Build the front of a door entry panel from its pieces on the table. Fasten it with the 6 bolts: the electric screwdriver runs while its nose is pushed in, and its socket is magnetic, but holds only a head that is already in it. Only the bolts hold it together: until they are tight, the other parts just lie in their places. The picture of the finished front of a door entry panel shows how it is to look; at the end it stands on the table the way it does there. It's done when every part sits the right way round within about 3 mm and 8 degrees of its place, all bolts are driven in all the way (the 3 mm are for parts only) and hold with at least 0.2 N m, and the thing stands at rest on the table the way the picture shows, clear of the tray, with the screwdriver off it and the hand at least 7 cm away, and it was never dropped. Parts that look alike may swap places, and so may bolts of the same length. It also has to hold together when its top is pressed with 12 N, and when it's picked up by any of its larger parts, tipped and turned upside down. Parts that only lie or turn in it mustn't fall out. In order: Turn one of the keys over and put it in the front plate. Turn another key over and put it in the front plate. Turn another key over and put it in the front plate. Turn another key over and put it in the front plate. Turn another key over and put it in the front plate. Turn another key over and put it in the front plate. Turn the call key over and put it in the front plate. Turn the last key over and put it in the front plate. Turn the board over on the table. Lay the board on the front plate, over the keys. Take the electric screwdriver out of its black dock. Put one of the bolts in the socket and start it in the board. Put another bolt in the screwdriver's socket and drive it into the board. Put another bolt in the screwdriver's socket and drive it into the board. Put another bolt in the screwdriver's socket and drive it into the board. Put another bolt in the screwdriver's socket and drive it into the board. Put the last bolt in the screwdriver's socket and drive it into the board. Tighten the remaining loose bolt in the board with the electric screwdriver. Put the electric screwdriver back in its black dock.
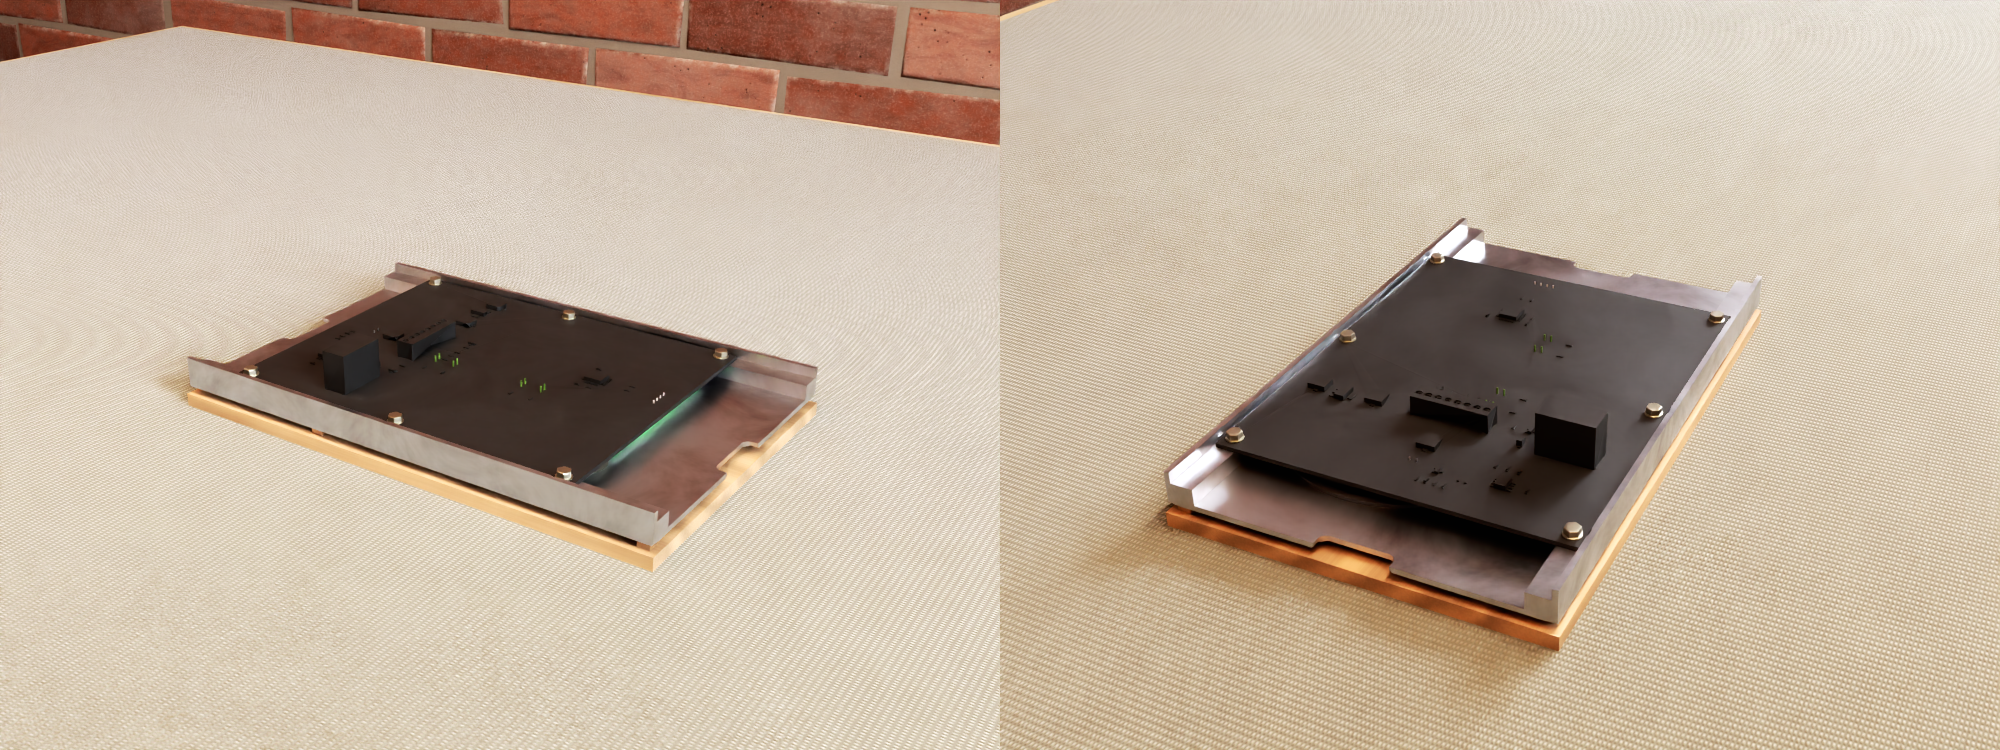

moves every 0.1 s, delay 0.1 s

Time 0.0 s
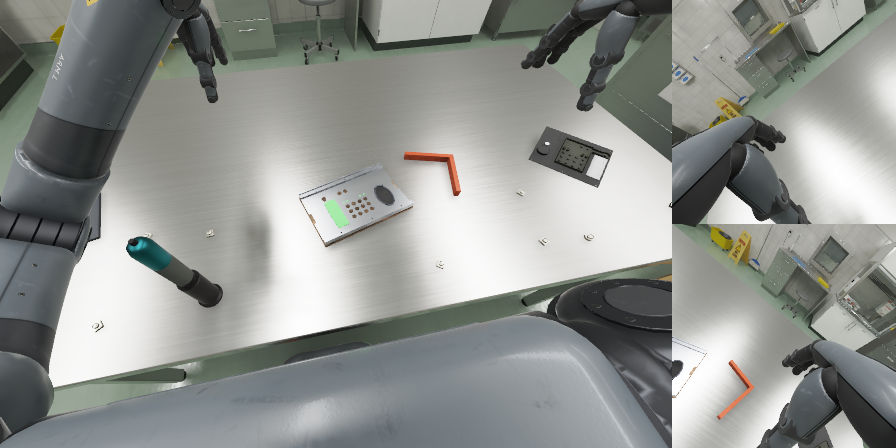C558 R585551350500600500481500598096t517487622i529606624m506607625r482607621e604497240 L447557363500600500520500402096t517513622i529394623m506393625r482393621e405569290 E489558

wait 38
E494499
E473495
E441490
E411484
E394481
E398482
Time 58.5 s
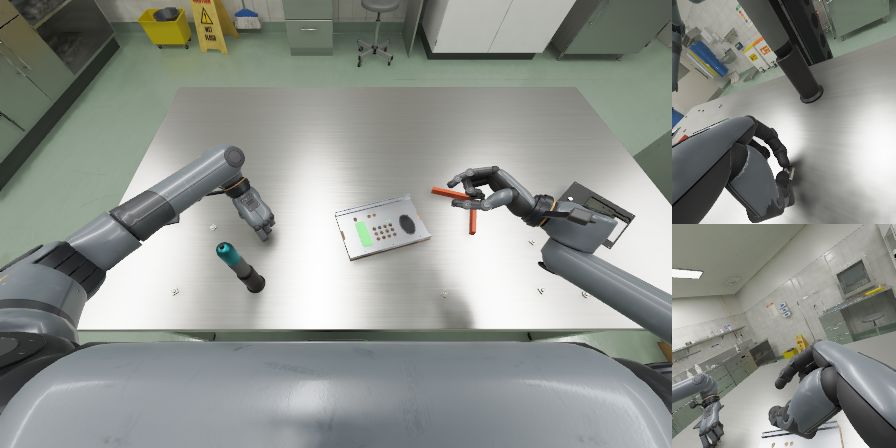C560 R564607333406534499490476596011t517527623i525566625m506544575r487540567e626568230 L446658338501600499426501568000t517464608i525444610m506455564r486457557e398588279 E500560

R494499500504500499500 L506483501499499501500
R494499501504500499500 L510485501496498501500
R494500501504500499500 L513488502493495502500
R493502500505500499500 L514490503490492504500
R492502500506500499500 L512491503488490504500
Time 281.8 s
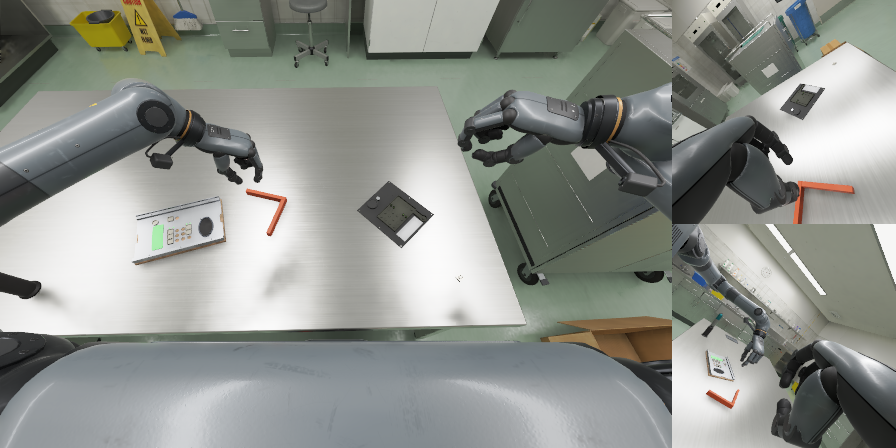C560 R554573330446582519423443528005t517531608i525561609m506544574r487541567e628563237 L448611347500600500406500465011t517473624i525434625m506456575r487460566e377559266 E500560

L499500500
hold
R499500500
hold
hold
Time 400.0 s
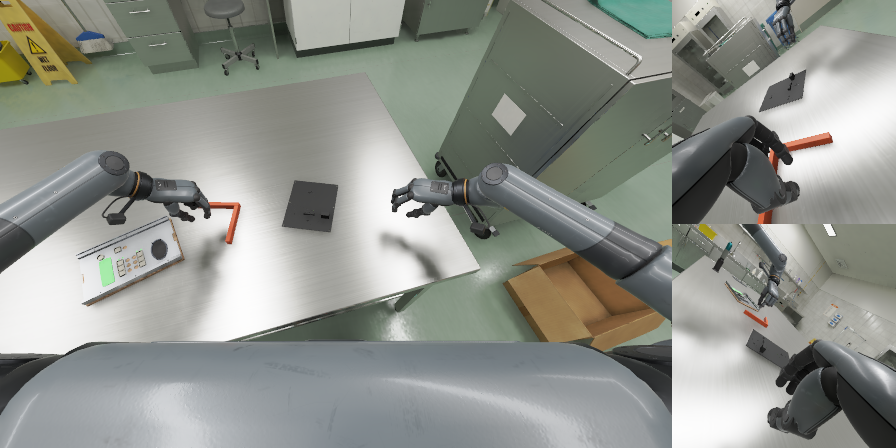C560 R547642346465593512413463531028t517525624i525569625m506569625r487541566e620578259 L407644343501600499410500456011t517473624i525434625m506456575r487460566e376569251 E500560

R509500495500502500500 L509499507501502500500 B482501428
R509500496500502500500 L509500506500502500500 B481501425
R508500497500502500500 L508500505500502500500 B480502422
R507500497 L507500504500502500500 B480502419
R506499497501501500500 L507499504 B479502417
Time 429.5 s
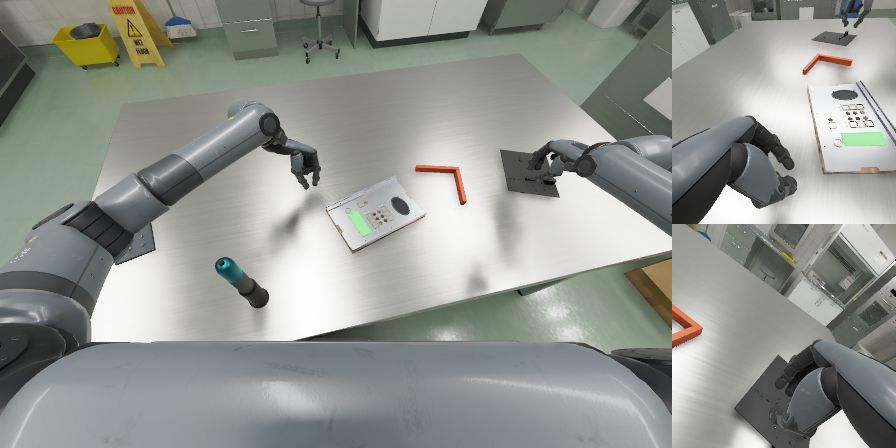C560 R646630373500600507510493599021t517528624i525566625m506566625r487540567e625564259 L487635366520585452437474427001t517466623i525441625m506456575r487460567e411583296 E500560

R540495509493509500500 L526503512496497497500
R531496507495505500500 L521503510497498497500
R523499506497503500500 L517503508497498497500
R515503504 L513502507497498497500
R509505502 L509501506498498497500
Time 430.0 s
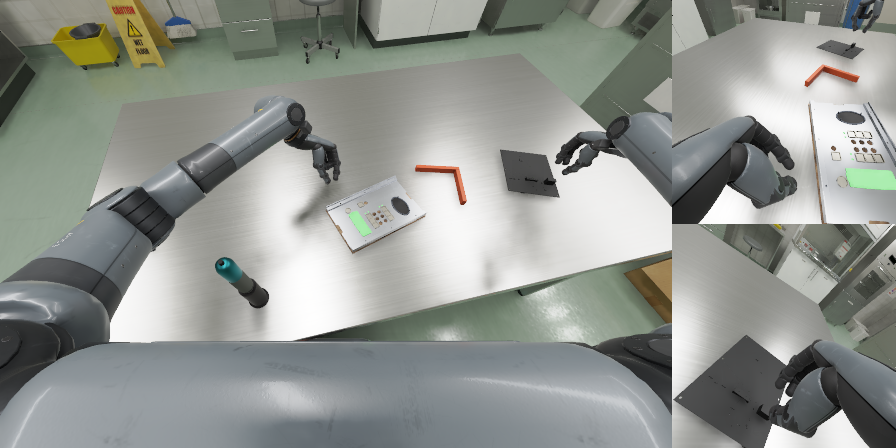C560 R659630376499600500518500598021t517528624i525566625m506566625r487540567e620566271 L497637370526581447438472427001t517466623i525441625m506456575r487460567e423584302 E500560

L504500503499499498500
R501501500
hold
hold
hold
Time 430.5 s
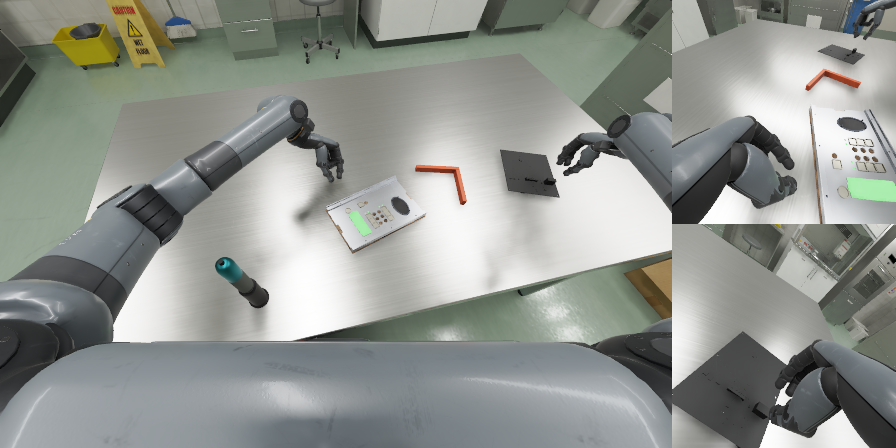C560 R660631376499600500518500598021t517528624i525566625m506566625r487540567e620567272 L498637371528580447438472426001t517466623i525441625m506456575r487460567e424584302 E500560

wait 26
R500501500
R500507499
R501512500
R501514500
R500514501
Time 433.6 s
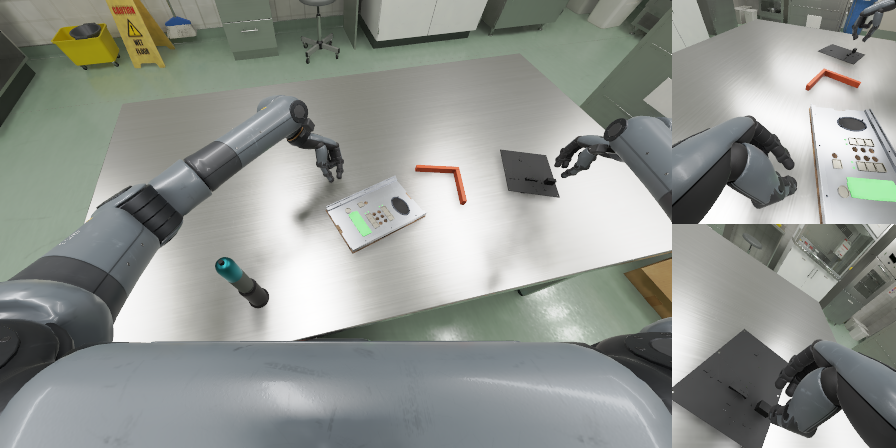C560 R661635376499600500518500598021t517528624i525566625m506566625r487540567e618569274 L498637371528580447438472426001t517466623i525441625m506456575r487460567e424584302 E500560

R500515500
R499513500
hold
hold
hold
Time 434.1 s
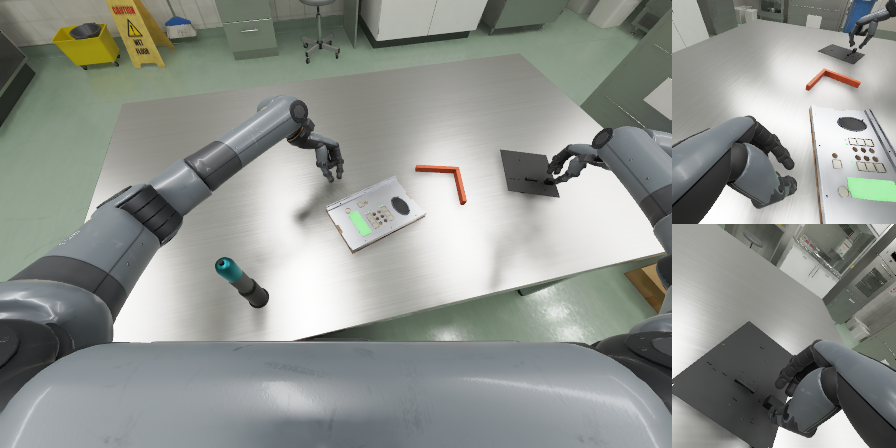C560 R660640376499600500518500598021t517528624i525566625m506566625r487540567e617571275 L498637371528580447438472426001t517466623i525441625m506456575r487460567e424584302 E500560

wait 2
R500501500
R501504500
R500505500
R499505500
R500505499500500499500
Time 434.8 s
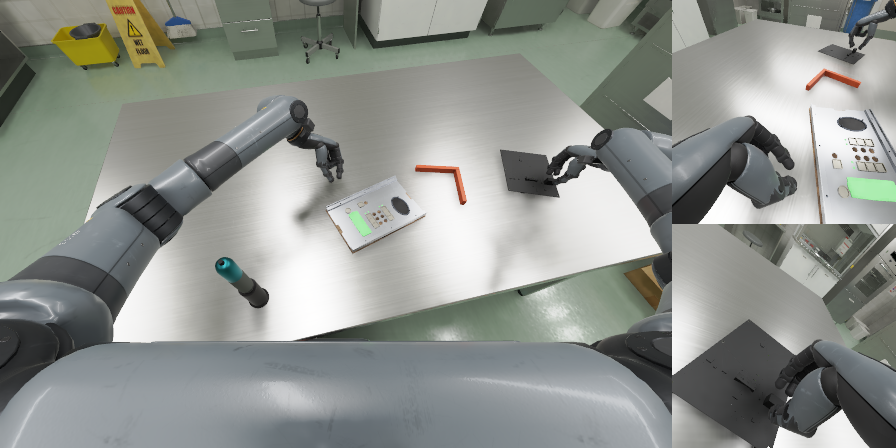C560 R661641376499600500518500598021t517528624i525566625m506566625r487540567e616572276 L498637371528580447438472426001t517466623i525441625m506456575r487460567e424584302 E500560

R500505499
R500505499
R500505500
R500505500
R500505500
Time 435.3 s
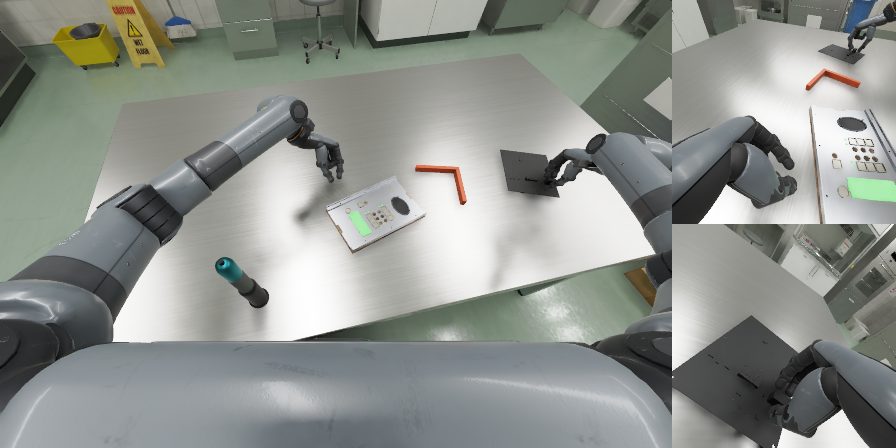C560 R661644376500600500518500598021t517528624i525566625m506566625r487540567e615573277 L498637371528580447438472426001t517466623i525441625m506456575r487460567e424584302 E500560

R500505500
R500504501
R500500500i500501500
hold
hold
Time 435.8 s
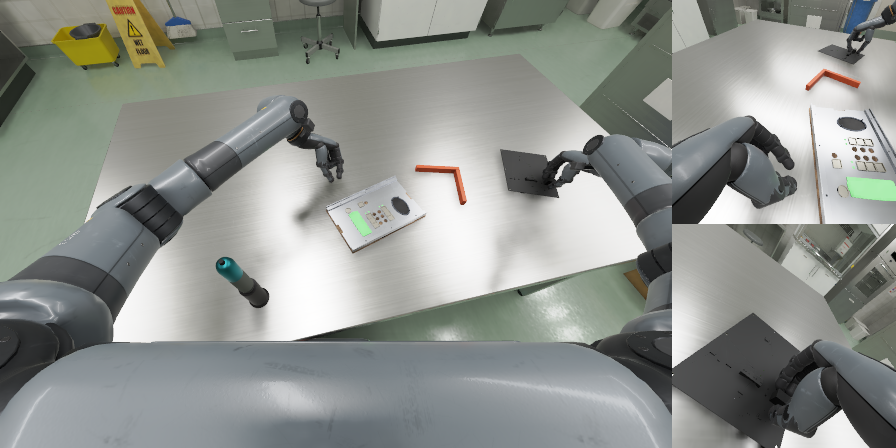C560 R661646376500600500518500598022t517528624i525566625m506566625r487540567e615574278 L498637371528580447438473426001t517466623i525441625m506456575r487460567e424584302 E500560

Ri500501500
hold
Ri500501500
Rt500502500i500498500m500498500
Rt500505500i500495500m500495500
hold
Rt500505500i499495500m500495500
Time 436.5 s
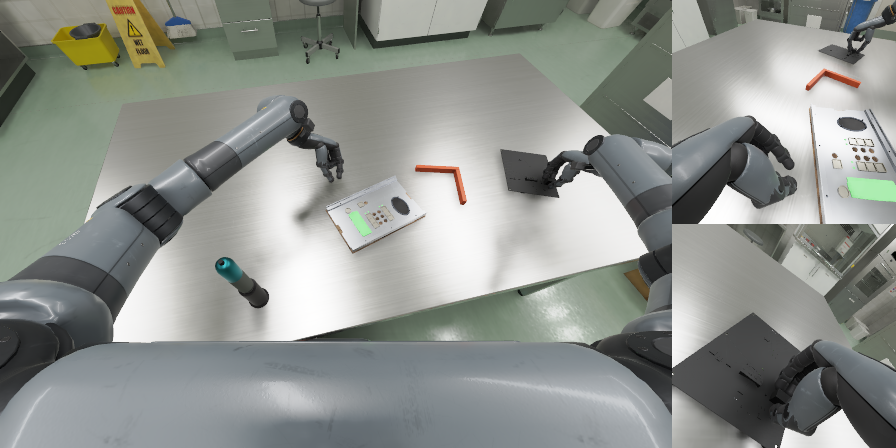C560 R661646376500600500518500598015t517531624i525562625m506562625r487540567e615574278 L498637371528580447438472426001t517466623i525441625m506456575r487460567e424584302 E500560

Rt500504500i500495500m500495500
R500499500t500504500i499495500m500495500
R500497500t500500499i499494500m500499500
Rt501508497i500496498m500496498r500500499
R500499500t502519493i499492496m500492495r500500497
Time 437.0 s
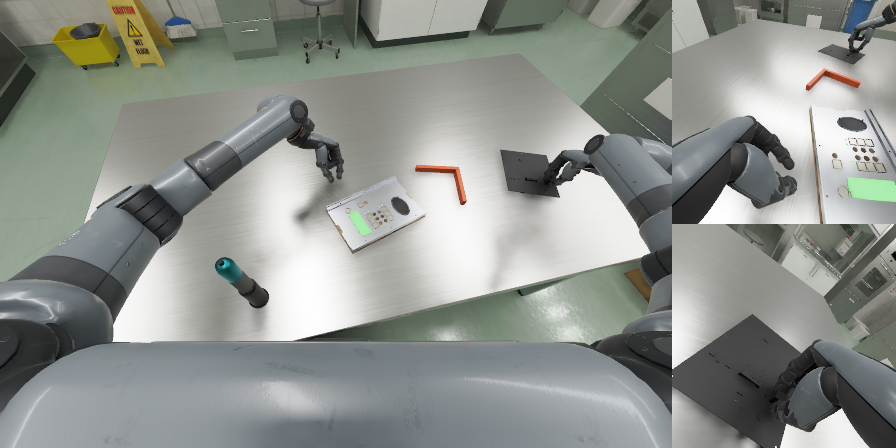C560 R661645376500600500518500598008t517533623i524557625m506558625r487540567e615574277 L498637371528580447438472426001t517466623i525441625m506456575r487460567e424584302 E500560

Rt503528489i499489494m500489494
Rt503526490i499488495r500500497
Rm500489495r500500497
Rt504524490r500500497
Rr500500497
Rr500500497
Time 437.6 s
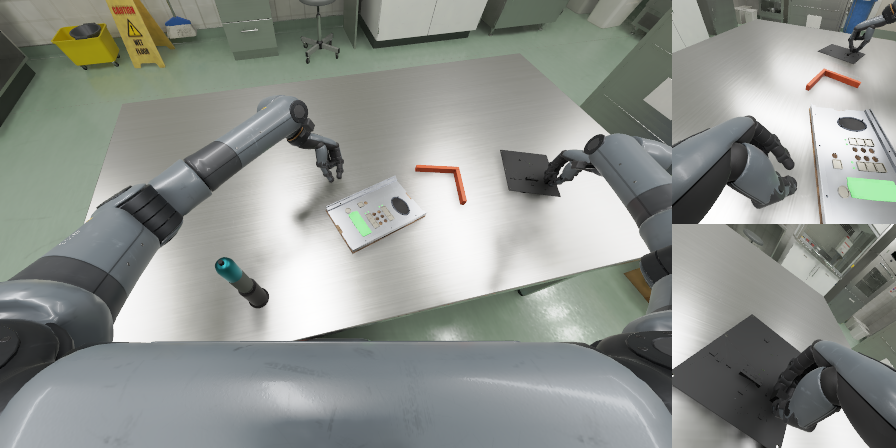C560 R661645376500600500518500598006t516536623i524558624m506558624r487540561e615574277 L498637371528580447438472426001t517466623i525441625m506456575r487460567e424584302 E500560

hold
Rm500488494r500501498
Rr500501498
hold
Rr500501499
hold
Rr500501499
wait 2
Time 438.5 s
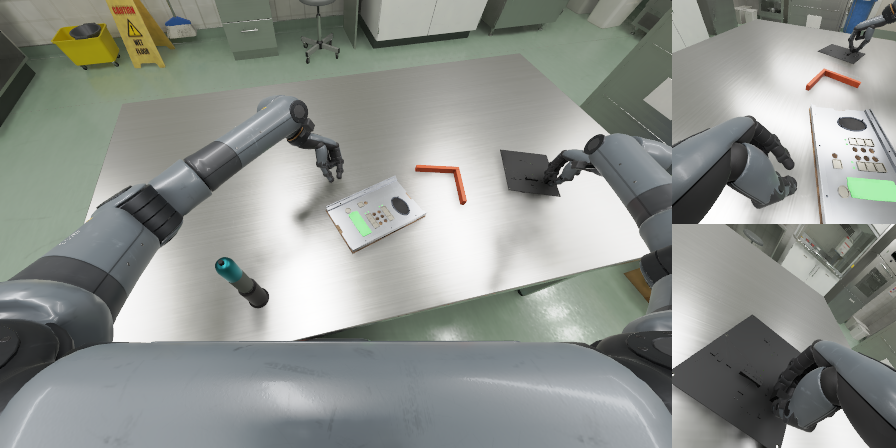C560 R661645376500600500518500598006t517536623i524558624m506558624r486543556e615574277 L498637371528580447438472426001t517466623i525441625m506456575r487460567e424584302 E500560

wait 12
R500499500
R500496500
R500493500i499487495
R500490499
R500487499
R498484499t503523491
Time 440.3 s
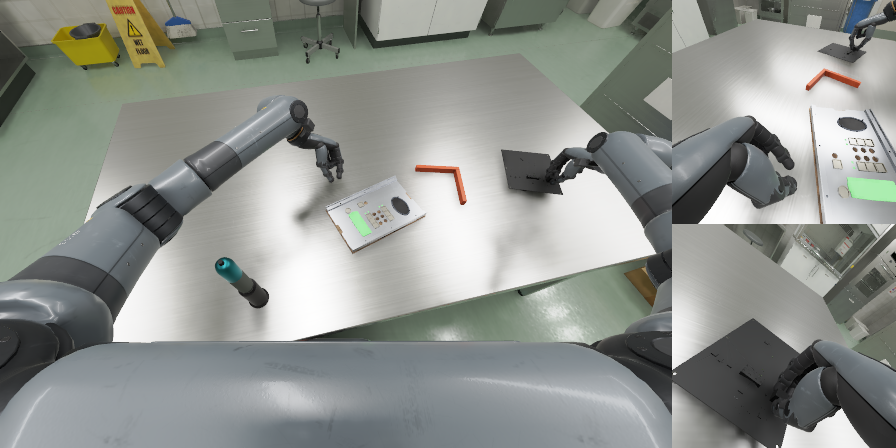C560 R661642376500600500518500598006t517536623i525558625m506558624r486543556e616572275 L498637371528580447438472426001t517466623i525441625m506456575r487460567e424584302 E500560

R494483499
R489484499
R484484498500498500500
R476484497501492499500
R469485496501486497500
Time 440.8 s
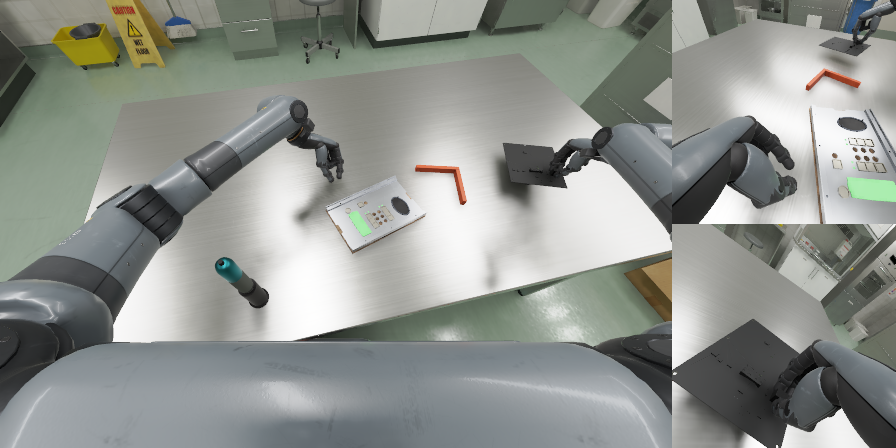C560 R655633375501600500515500599006t517536623i525558625m506558624r486543556e621568268 L498637371528580446438472427001t517466623i525441625m506456575r487460567e424584302 E500560

R467487496501482497500
R467488497501481497500
R466491497500481497500
R466492497499481497500
R464493497499481497500e502492498
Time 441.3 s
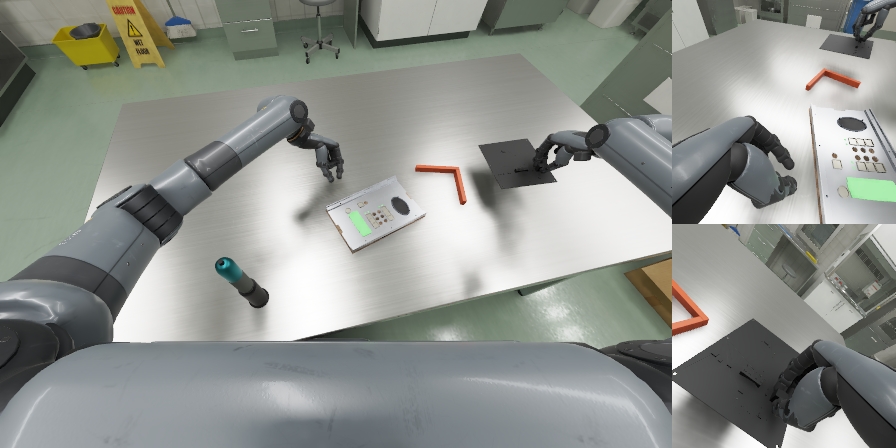C560 R637627373507600503482499598006t517536623i525558625m506558624r486543556e624564262 L498637371528580446438472427001t517466623i525441625m506456575r487460567e424584302 E500560

R464493497499481497500
R465494497499482498500
R466495498498482498500
R465495498498481498500
R463496498498481499500
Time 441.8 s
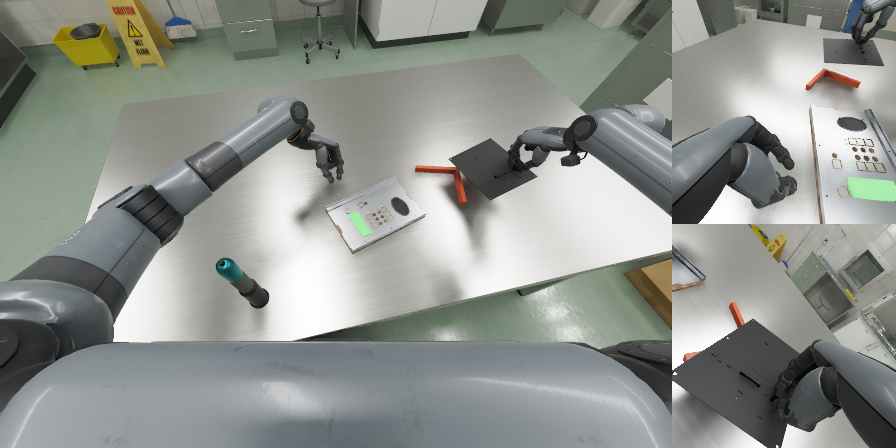C560 R617625372513599504446504584006t517536623i525558625m506558624r486543556e624563263 L498637371528580446438472427001t517466623i525441625m506456575r487460567e424584302 E500560

R463497497497481499500
R464497497497481499500
R464498496497482500500
R463499496497482500500
R463499496497481500500
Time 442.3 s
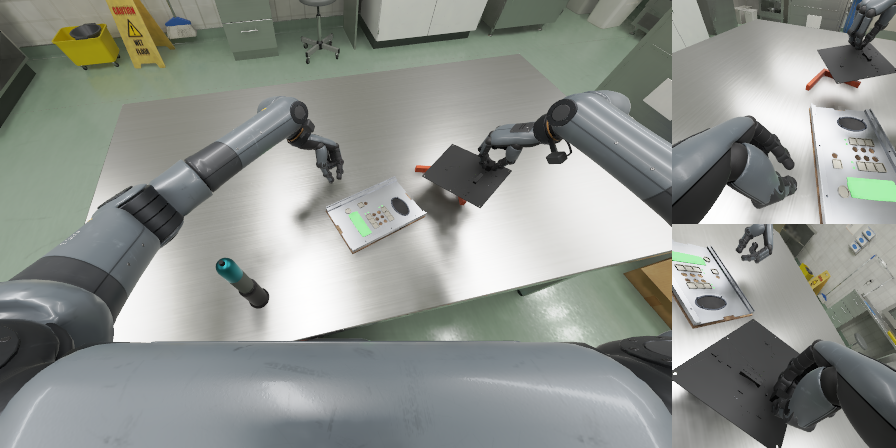C560 R599624370513599503423508563006t517536623i525558625m506558624r486543556e622565268 L498637371528580447438472426001t517466623i525441625m506456575r487460567e424584302 E500560

R464500497497481500500
R464500498497482500500
R464501499496482501500
R465502498496482501500
R466503497497482502500
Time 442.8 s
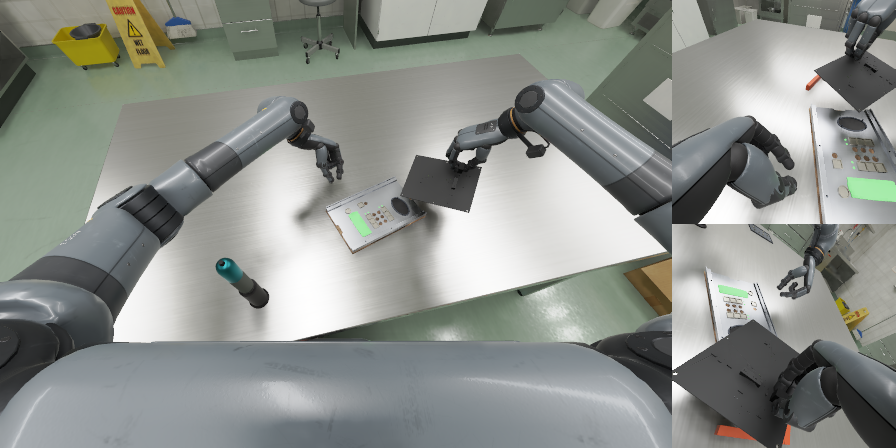C560 R579624369512599502406511531006t517536623i525558625m506558624r486543556e616570278 L498637371528580447438472426001t517466623i525441625m506456575r487460567e424584302 E500560

R466502497497482502500
R465502497496481502500e484504522
R464502498497481503500i499486494
R465503498497482503500
R466503497497482503500
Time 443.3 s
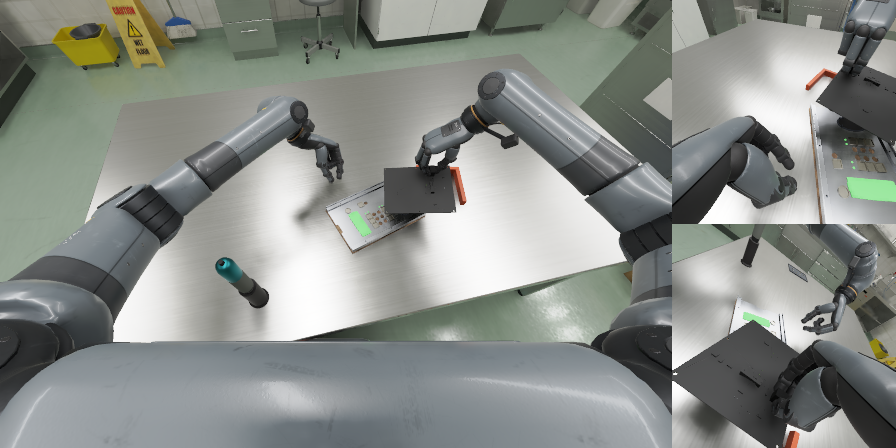C560 R560626367508600500400508496006t517536623i525558625m506558624r486543556e607573289 L498637371528580447438472426001t517466623i525441625m506456575r487460567e424584302 E500560

R467504497497482503500
R468506498497482504500m500489495
R469508499497482504500
R471509498498484504500
R475509498498487504500
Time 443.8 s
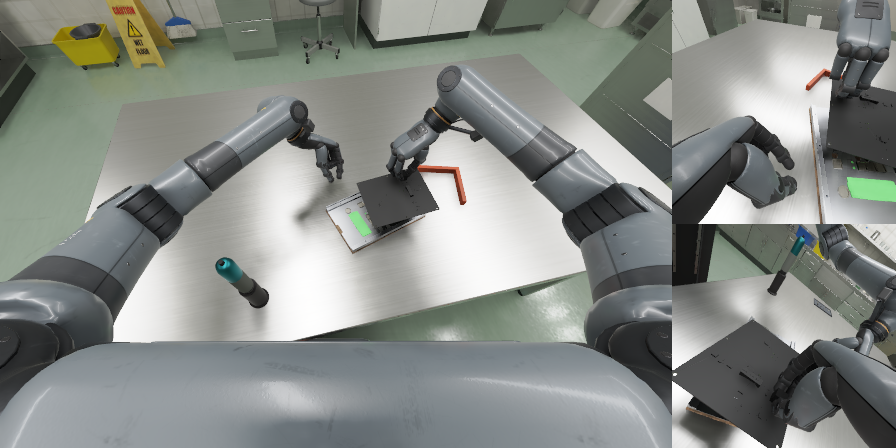C560 R542629366502600497407501463006t517536623i524558624m506558624r486543556e594576299 L498637371528580447438472426001t517466623i525441625m506456575r487460567e424584302 E500560

R479510498499491502500
R482511498500496501500
R487512498
R492512499
R496507500500500500500
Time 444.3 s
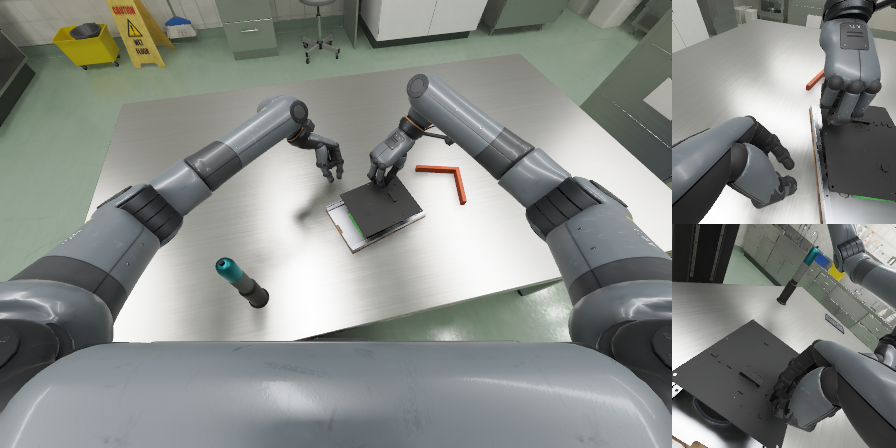C560 R532636365500600495412497453006t517536623i524558624m506558624r486543556e587579302 L498637371528580447438472426001t517466623i525441625m506456575r487460567e424584302 E500560

hold
hold
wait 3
R500500500
hold
hold
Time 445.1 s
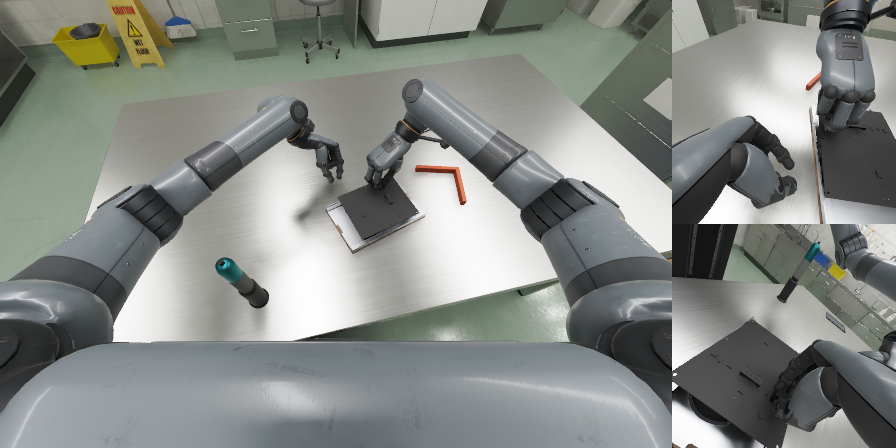C560 R531637365500600496412498453006t517536623i524558624m506558624r486543556e586579302 L498637371528580447438472426001t517466623i525441625m506456575r487460567e424584302 E500560

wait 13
Ri499486494
hold
Rt502522491
hold
hold
hold
R500502500499499500500
R500504500498498501500
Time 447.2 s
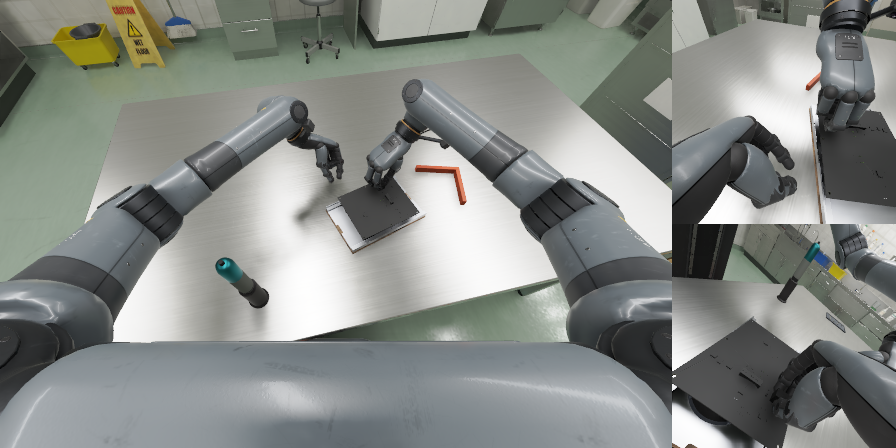C560 R531637365500600495412497452006t517536623i524558624m506558624r486543556e586579302 L498637371528580447438472426001t517466623i525441625m506456575r487460567e424584302 E500560

R501506501497498501500
R501506501497498501500t503522491
R500506501497498500500
R500506501498498500500
R500504500
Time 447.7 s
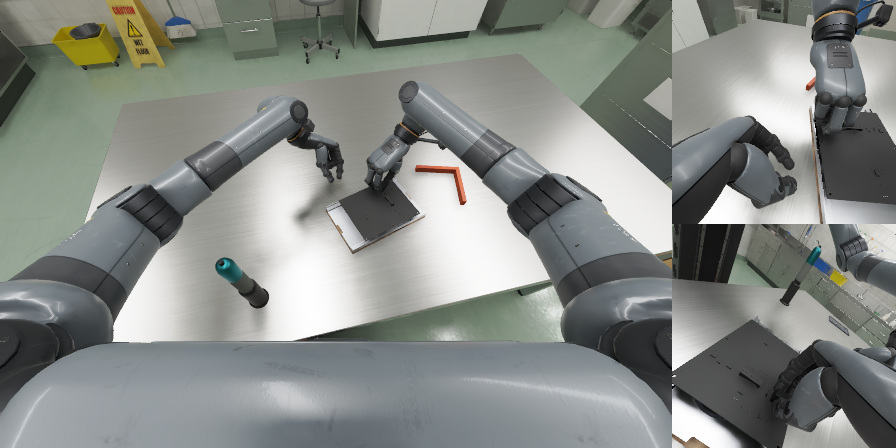C560 R532641365499600490414494449006t517536623i524558624m506558624r486543556e581579305 L498637371528580447438472426001t517466623i525441625m506456575r487460567e424584302 E500560

hold
hold
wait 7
R500499500499500500500
hold
hold
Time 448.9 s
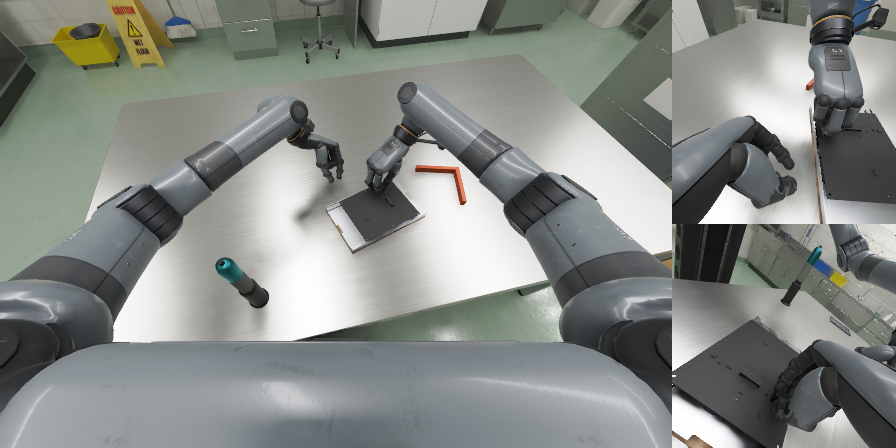C560 R532641365499599489414494449006t517536623i524558624m506558624r486543556e580579305 L498637371528580447438472426001t517466623i525441625m506456575r487460567e424584302 E500560

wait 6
R499500500500501500500
R499501499
R500501499500499500500
R500501500
R500501500500499500500
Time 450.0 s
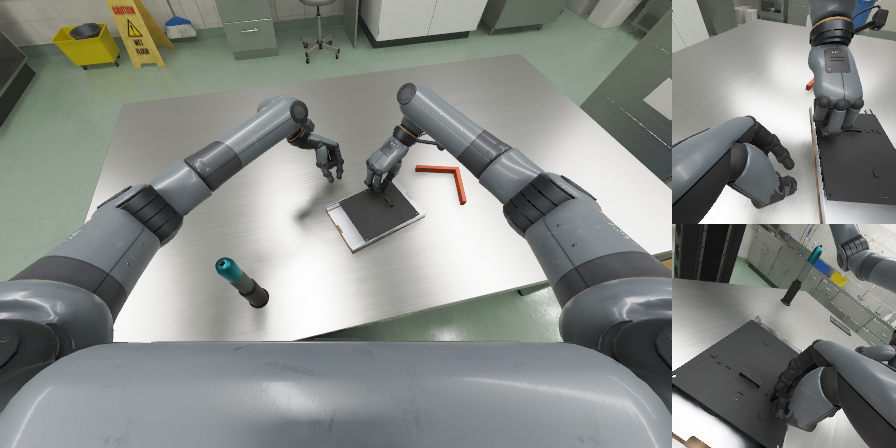C560 R532642365499599490414494449006t517536623i524558624m506558624r486543556e580579305 L498637371528580447438472426001t517466623i525441625m506456575r487460567e424584302 E500560

hold
R499500500500501500500
R499500500500502500500
R500500499500502500500i499486494
hold
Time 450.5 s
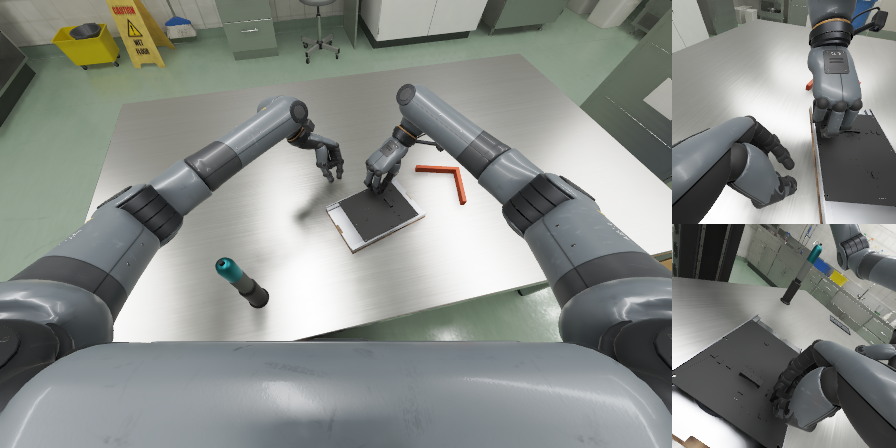C560 R531642365499599490414494450006t517536623i524558624m506558624r486543556e580579304 L498637371528580447438472426001t517466623i525441625m506456575r487460567e424584302 E500560

R501500500
R501500500500499500500
R500500500500498500500
hold
hold
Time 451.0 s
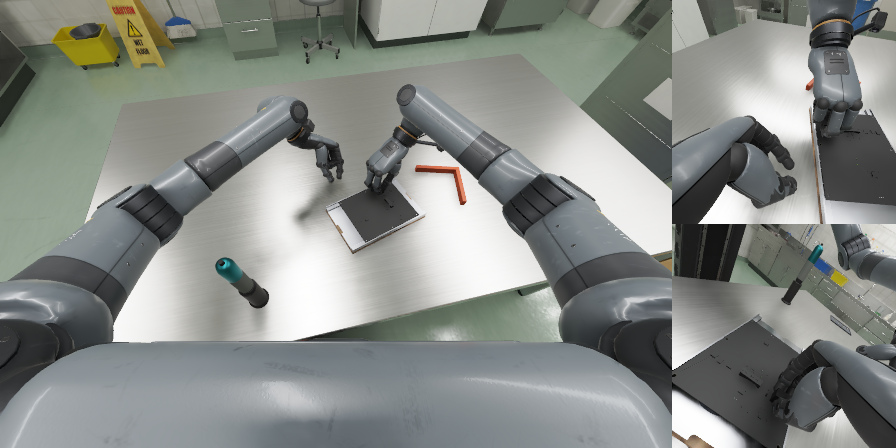C560 R532642365499600490414494449006t517536623i524558624m506558624r486543556e580579305 L498637371528580447438472426001t517466623i525441625m506456575r487460567e424584302 E500560

R500500499500501500500
R500501499
R500501500t504522491
hold
hold
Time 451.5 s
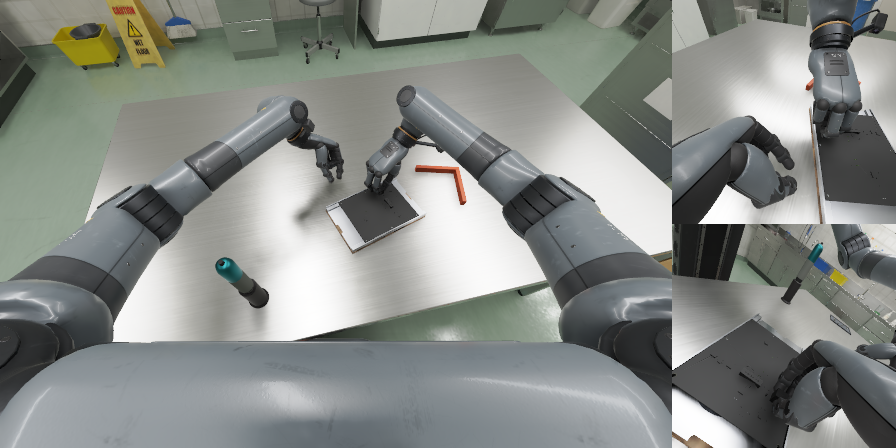C560 R532643365499600490414494450006t517536623i524558624m506557624r486543556e580580304 L498637371528580447438472426001t517466623i525441625m506456575r487460567e424584302 E500560

Rt503522491
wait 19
R500500500t502515495i499490496m500493497
Rt500503499i500498499m500498499
Rt500499500i500501500m500501500
Rt500499500i500501500m500501500
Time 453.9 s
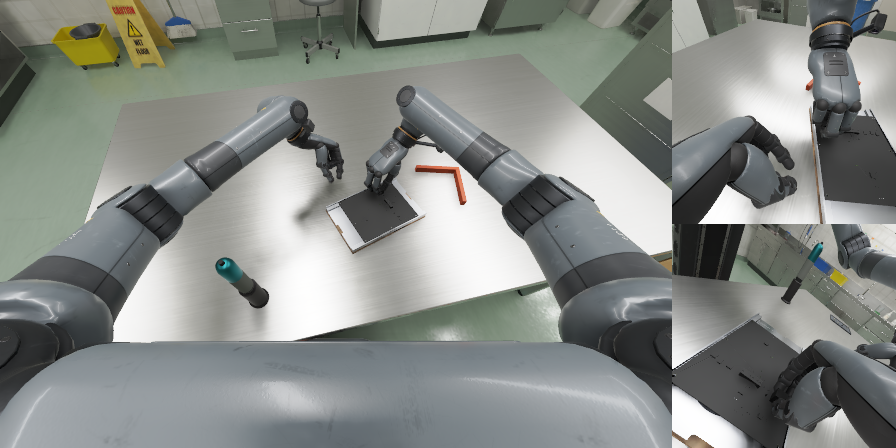C560 R532643365499600490414494450009t517534623i525560625m506559624r486543556e580580305 L498637371528580447438472426001t517466623i525441625m506456575r487460567e424584302 E500560

Rt500499500i500502500m500502500
Rt500498500i500502500m500502500
Rt500494500i501506500m500506500r500499503
Rt500495500r500498506
Rm500504500r500498506
Rr500499506
R500499500r500500505
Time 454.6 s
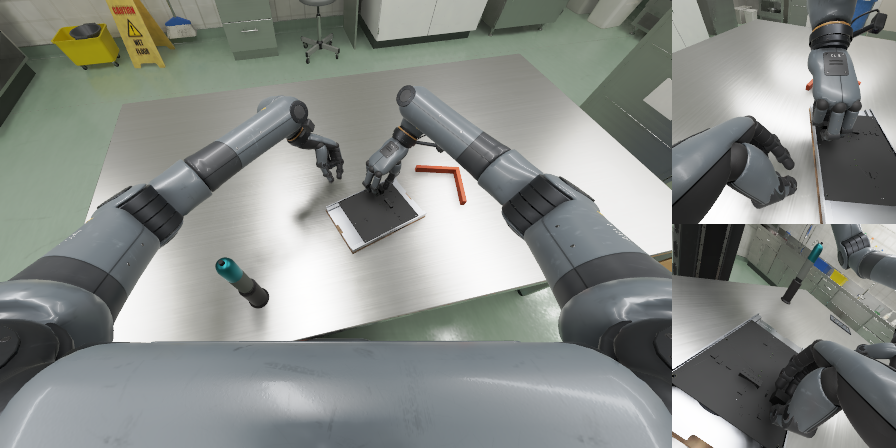C560 R532643365499600490414494450021t517528623i525566625m506565624r487540562e580580305 L498637371528580447438472426001t517466623i525441625m506456575r487460567e424584302 E500560

R500497500
R500493500
R500487499
R500482499e508492501
R500479500
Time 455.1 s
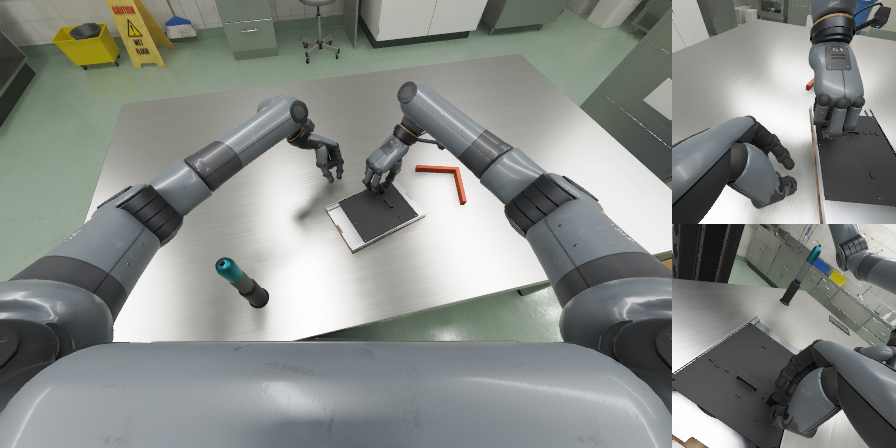C560 R531639365499600490414494450022t517528623i525566625m506566624r487541566e582578304 L498637371528580447438472426001t517466623i525441625m506456575r487460567e424584302 E500560

R500478500
R501481500
R501486500
R500492500
hold
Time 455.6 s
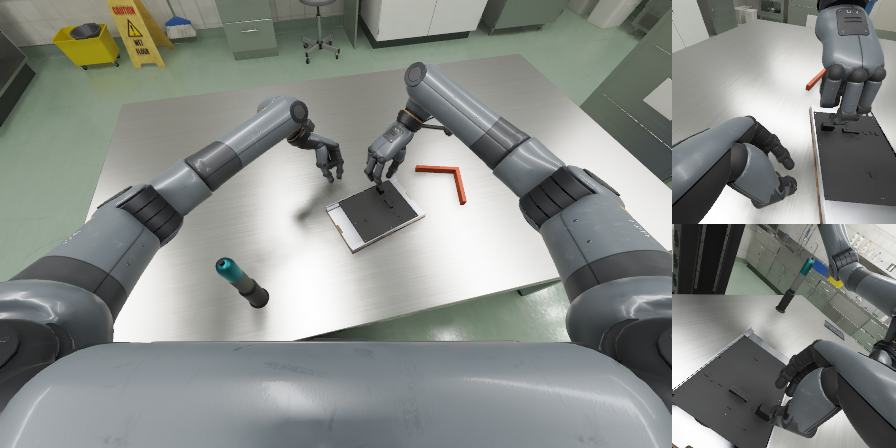C560 R532629365499600490414494450022t517528623i525566625m506566624r487541566e585575305 L498637371528580447438472426001t517466623i525441625m506456575r487460567e424584302 E500560

hold
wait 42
Rt500496501i500505501m500502500r500499501
Rt500485502i502517503m500512502r500498512
Rt500471501i502527501m500526502r500510538
Rt500467498i503532497m500531501r498539551
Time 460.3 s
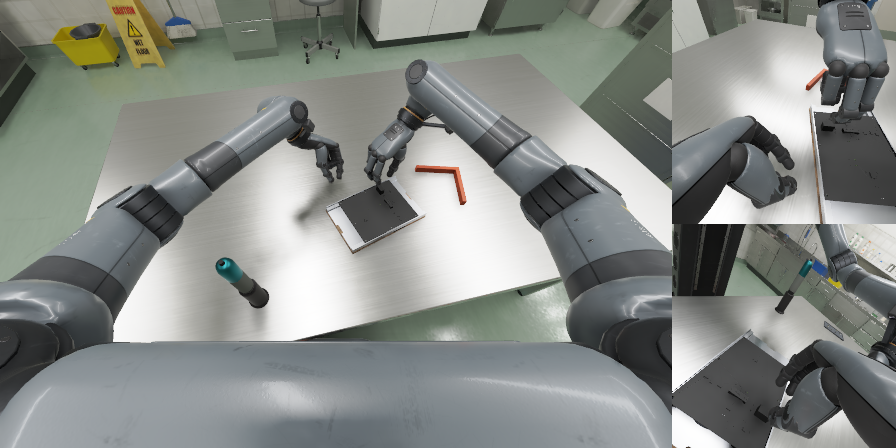C560 R532629365499600490414494450051t517513625i527583627m506579627r487539584e585575305 L498637371528580447438472426001t517466623i525441625m506456575r487460567e424584302 E500560

Rt500474496i502523496m500528498r495564538
Rr495555515
Rr498524501
Rr499511498
Rm500501500
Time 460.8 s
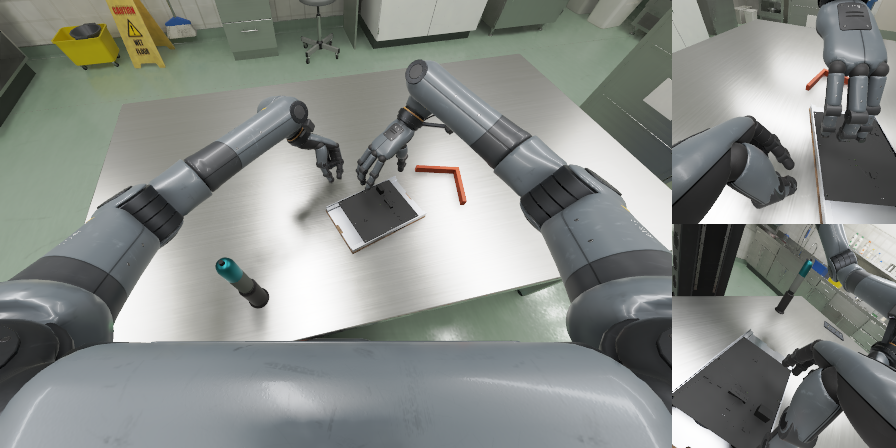C560 R532629365499600490414494450096t517488622i529606623m506606625r483602622e585575305 L498637371528580447438472426001t517466623i525441625m506456575r487460567e424584302 E500560

Lt500501500i500499500
Rr500501500 Lt500508502i501489502
Lt500524503i503473503
Lt500538500i503465500
Lt501534497i503466496
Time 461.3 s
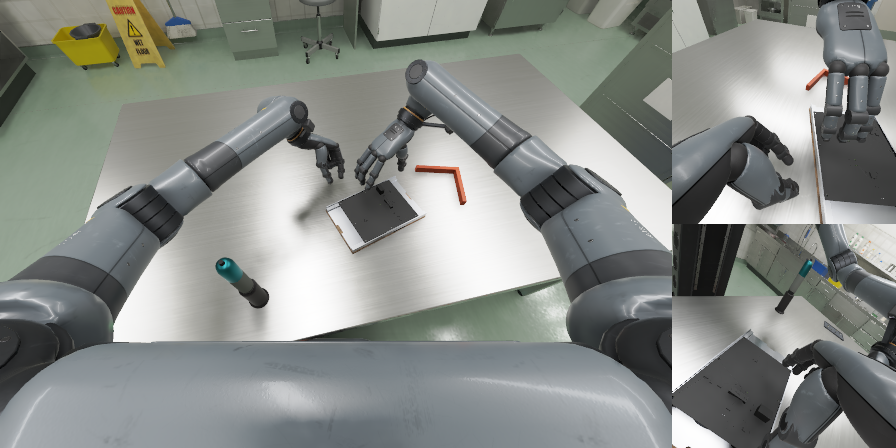C560 R532629365499600490414494450096t516487621i529606623m506607625r482607621e585575305 L498637371528580447438472426026t516482626i526422628m506456575r487460567e424584302 E500560

Lt500524496
Lt500512497
hold
hold
hold
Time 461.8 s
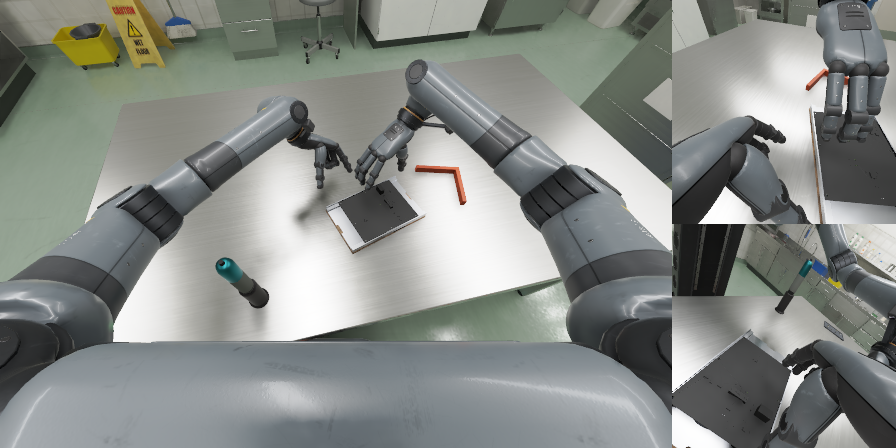C560 R532629365499600490414494450096t516487621i529606623m506607625r482607621e585575305 L498637371528580447438472426070t517513622i529395624m506456575r487460567e424584302 E500560

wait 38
R499498498 L496498499t500496501i499509501
R494492495 L485493497t500491502i498514502
R488488491498501500500 L472491495502501501500t500488501i499515498
R481489487494503498500 L459493492506504502500t500487499i499512493
R475493484489506496500 L452497490509506503500t500489494i499511487
R472495483486509495500 L450499490509507503500t500488487i499511487
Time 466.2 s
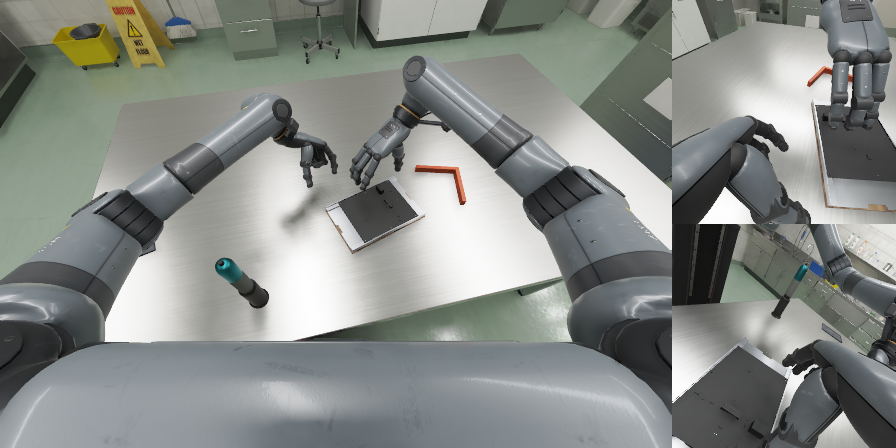C560 R526625361500599484412493453096t516487621i529606623m506607625r482607621e584575305 L484634368524584451436476427045t517497623i527416620m506456575r487460567e411584296 E500560

R472496482484510494500 L449500491509507503500t500489486i499510492
R471496480483510495500 L448502491509507504500t500490490i499510497
R471496480483510495500e490503503 L448502491509506504500t500490496i499509499
R471497479483511495500 L448502491508506503500t500490498i499512499e473491478
R471497479483511496500 L448503491507506502500t500489499i499511499
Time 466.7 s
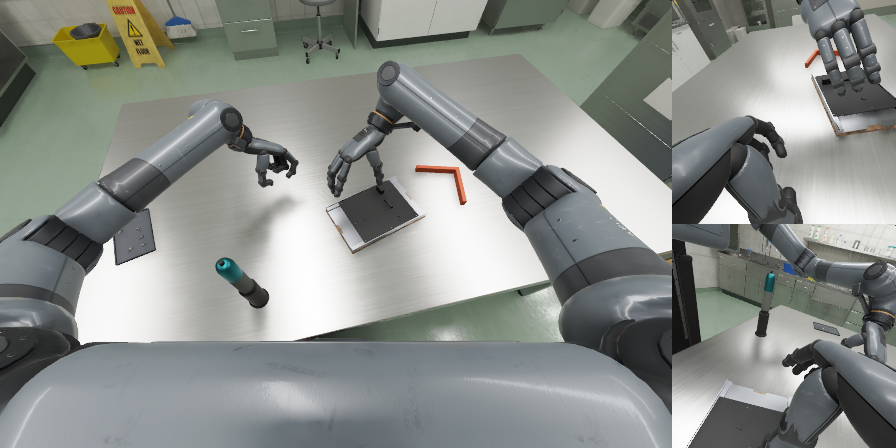C560 R510622349505589455404491473096t517487621i529606623m506607625r482607621e578577307 L455635364513593465429484432019t517480608i526432609m506456575r487460567e394580283 E500560

R472497479483510497500 L448502492507506503500i499505500
R473498479483510497500 L448502492507505503500t500494500i500503500
R474498479483511498500 L446501492507505502500t500494500
R473498478483511498500 L445501491506505502500t501502499i500505498m500500499
R473497478483510498500 L447501491506505502500t501494496i499511494m500500497r500500497
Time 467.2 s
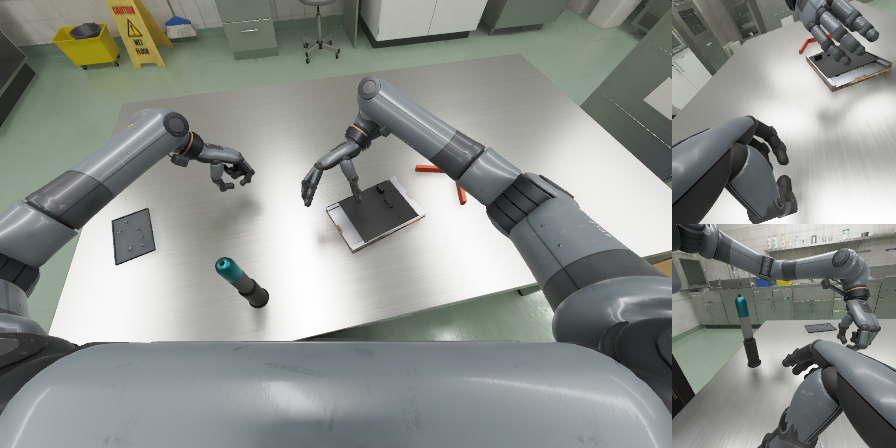C560 R495620337498570428400492495096t517487621i529606623m506607625r482607621e574583305 L426636359506597477423490437002t517468608i525441609m506456575r487460567e384575270 E500560

R472496477483509499500 L449501492506505502500t503485492i499517489
R472495477483509500500 L448501492505505502500t503482492i499515490m500500497r500500497e491489487
R472494477483509500500 L447500492505505502500t499503504i501490506m500500502r500500502
R472494477482509501500e499512491 L446498493505504502500t499504504m500500503r500500503
R473495477482509501500 L447498492505504501500
